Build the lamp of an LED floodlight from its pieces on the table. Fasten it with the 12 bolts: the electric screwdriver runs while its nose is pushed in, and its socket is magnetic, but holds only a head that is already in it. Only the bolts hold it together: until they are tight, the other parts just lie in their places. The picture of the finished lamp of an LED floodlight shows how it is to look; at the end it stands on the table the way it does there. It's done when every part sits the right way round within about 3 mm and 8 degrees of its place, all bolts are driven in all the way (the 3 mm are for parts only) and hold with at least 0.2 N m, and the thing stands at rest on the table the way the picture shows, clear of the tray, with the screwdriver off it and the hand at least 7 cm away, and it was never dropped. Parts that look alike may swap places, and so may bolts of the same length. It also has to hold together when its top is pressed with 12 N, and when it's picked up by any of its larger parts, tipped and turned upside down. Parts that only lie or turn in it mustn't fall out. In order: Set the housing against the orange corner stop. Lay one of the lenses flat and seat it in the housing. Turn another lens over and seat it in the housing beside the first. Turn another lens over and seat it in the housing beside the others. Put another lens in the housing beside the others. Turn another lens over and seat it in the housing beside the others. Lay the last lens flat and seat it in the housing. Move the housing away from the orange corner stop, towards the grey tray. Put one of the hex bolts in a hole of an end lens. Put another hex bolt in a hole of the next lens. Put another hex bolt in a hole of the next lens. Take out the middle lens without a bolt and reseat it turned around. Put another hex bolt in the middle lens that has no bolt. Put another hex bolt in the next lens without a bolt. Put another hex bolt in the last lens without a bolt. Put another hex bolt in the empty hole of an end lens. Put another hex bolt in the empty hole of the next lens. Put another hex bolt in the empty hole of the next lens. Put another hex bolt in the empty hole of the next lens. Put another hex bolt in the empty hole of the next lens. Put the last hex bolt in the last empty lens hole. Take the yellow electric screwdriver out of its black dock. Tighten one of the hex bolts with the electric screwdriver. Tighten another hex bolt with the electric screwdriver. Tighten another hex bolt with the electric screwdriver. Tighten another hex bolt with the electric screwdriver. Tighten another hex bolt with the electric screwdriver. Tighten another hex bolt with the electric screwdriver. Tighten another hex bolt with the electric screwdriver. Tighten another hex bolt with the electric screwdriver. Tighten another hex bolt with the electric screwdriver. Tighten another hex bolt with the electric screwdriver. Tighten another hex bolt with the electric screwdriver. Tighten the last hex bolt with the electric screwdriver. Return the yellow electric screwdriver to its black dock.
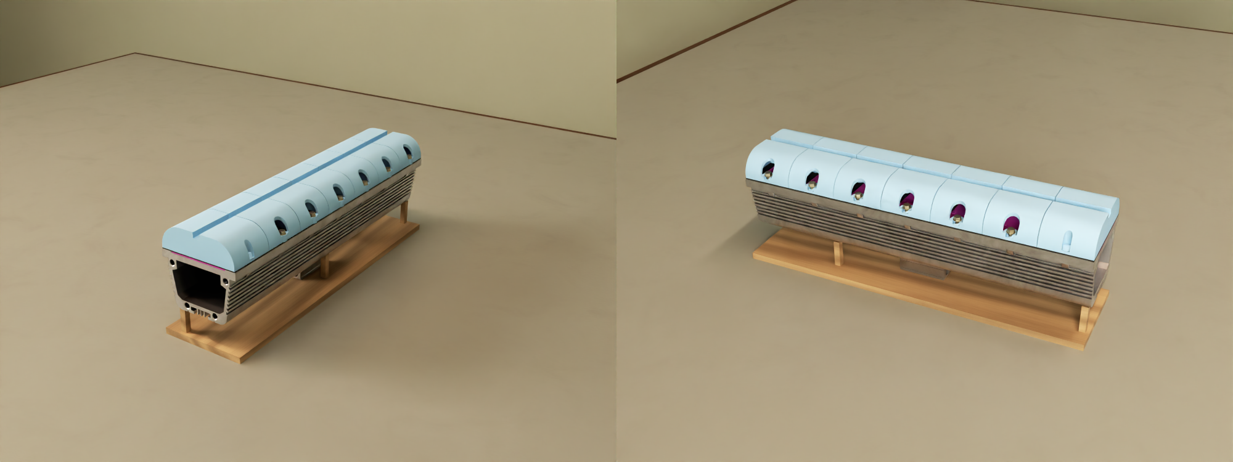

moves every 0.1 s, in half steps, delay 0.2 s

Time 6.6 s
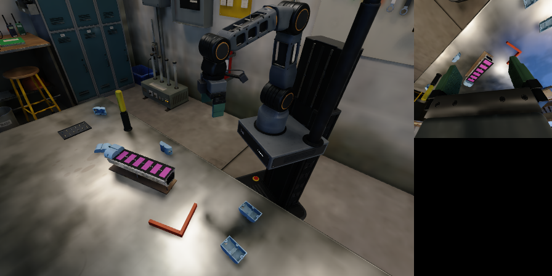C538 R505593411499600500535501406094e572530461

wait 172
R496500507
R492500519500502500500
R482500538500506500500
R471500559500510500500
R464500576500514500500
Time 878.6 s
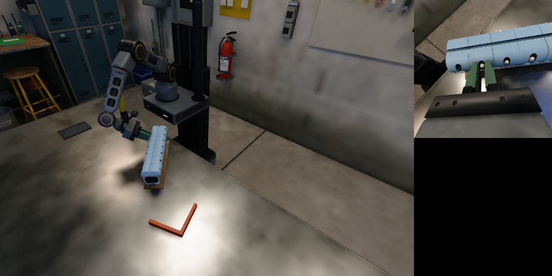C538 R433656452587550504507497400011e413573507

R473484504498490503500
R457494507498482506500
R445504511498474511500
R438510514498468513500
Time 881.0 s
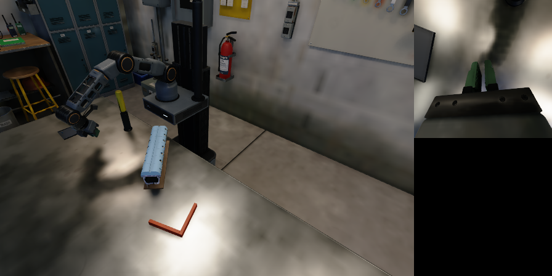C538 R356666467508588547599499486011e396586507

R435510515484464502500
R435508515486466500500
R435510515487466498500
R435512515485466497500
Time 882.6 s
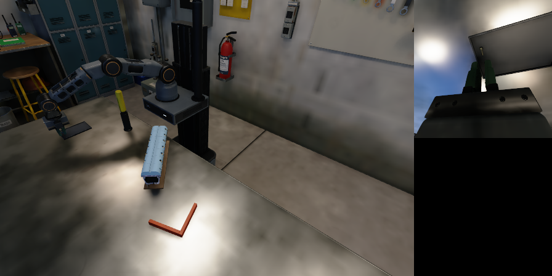C538 R308673478489599510572501569011e377596520

hold
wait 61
R499500502498500499500
R499500502493500496500
R498500503486500493500
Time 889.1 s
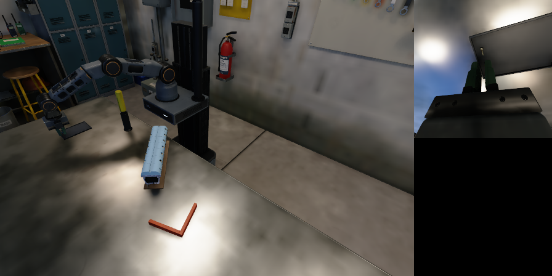C538 R308674478490599510573501569011e377596521

R496500507478500490500
R494500508473498487500
R494500508471498483500
R496500509471498483500
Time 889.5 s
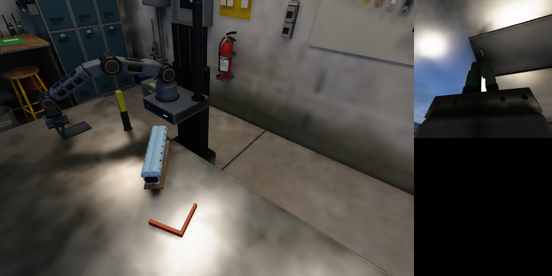C538 R307674479496600497573505569011e374594525

R495500511469498485500
R494498508471498486500
R496500507478500490500
R498504503487500494500
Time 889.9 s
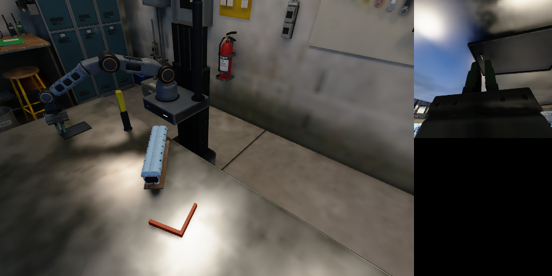C538 R306674481508596475572511568011e371595531

R499506502493500496500
R499510502
R500510500
R501508498
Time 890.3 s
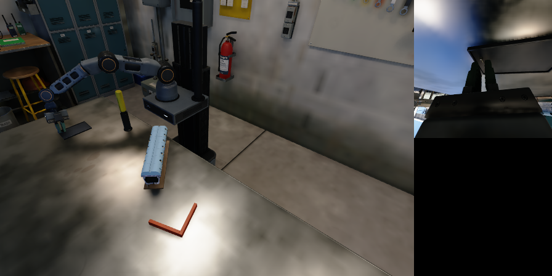C538 R305675482513593466573514567011e369596533

R500504500
R500502500500500500489
hold
hold
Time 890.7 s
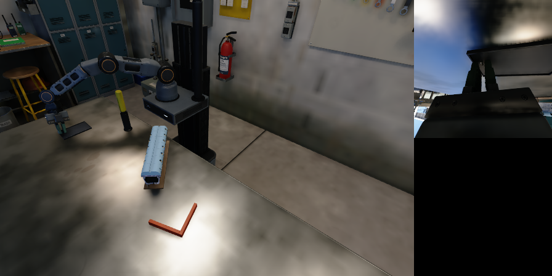C538 R305676482513593466573514567011e369597532

R500502500
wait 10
R500496500
R503486499
R511480498503506502500
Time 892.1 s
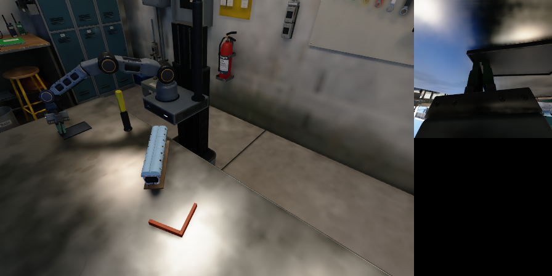C538 R305676482513593466573514567006e369597533

R527484496508516506500
R539488495512522508500
R550490493514528507500
R556490492516530508500
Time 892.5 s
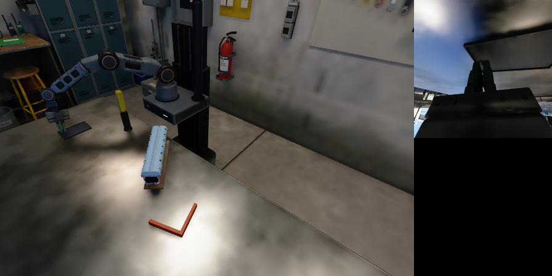C538 R309673481508595469578514561006e374587532

R559490491517530507500
R558488493517532507500
R556490492518532505500
R557490490518532505500
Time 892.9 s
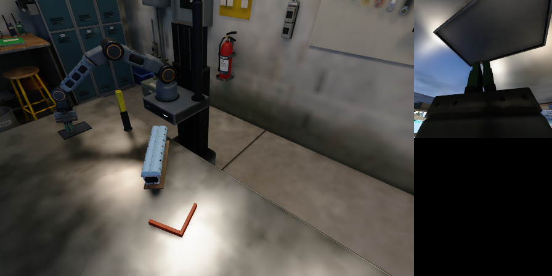C538 R322671479496598480589512544006e384575529

R556490492518532502500
R558490493518530502500
R558490493519530501500
R559488491519532501500
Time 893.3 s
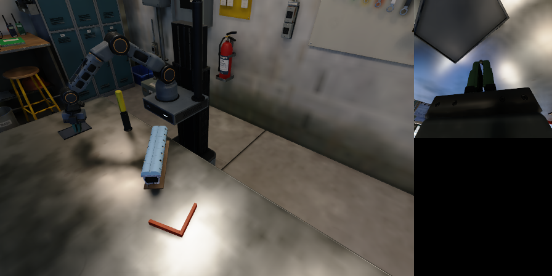C538 R334668478490599495597511522006e392569525

R556490492517532499500
R556492492518532498500
R556490492519532496500
R557490490519532496500
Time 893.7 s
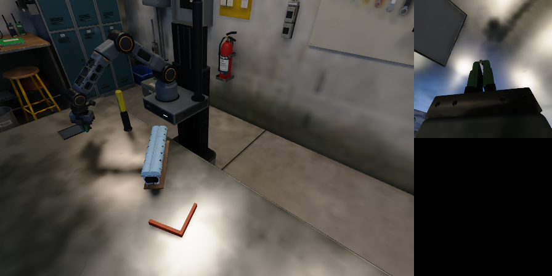C538 R347666476490599511599510500006e398567521

R557490490518530495500
R556490492517530492500
R556490492517532492500
R557490490517532492500
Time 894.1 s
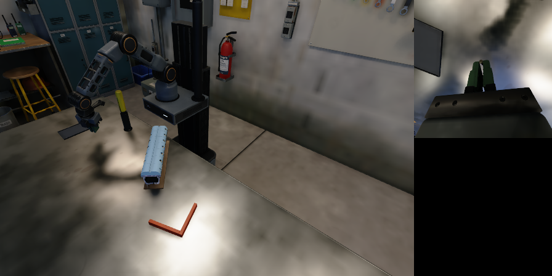C538 R360664474497596526597509478006e402568517

R557490490518530491500
R556492492517530489500
R558492493515532488500
R558490493515532488500
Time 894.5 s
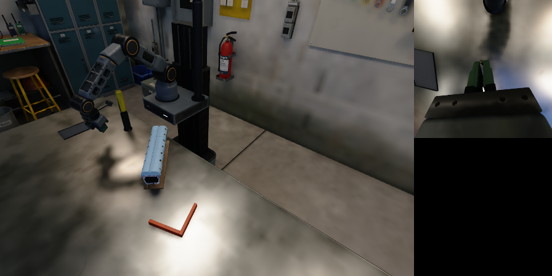C538 R372661472511592538590508456006e405571513

R559490491513532487500
R559490491514530486500
R556490492513530484500
R556490492510532485500
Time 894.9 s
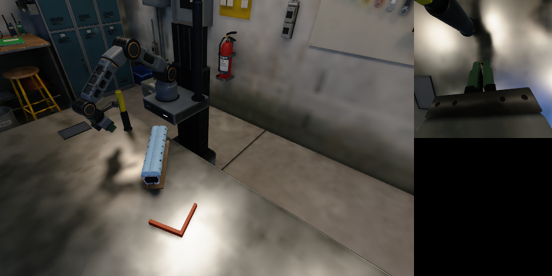C538 R385659470529586543577506436006e406572511

R559490491510532485500
R557490490511530483500
R556490492509530482500
R558490493508532481500
